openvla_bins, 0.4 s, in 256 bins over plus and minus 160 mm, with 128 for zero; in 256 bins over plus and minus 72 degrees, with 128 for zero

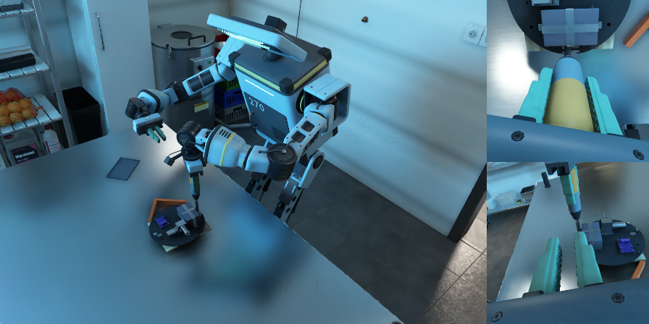R -324 -92 1530, 61 63 -48, -77 35 -53, 15. L -176 79 1404, 0 81 58, -33 -55 77, 34. Base. Camera 1113, 5 -80 -60

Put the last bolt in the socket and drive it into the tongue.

128 128 128 128 128 128 36 128 128 128 128 128 128 0 128 128 128
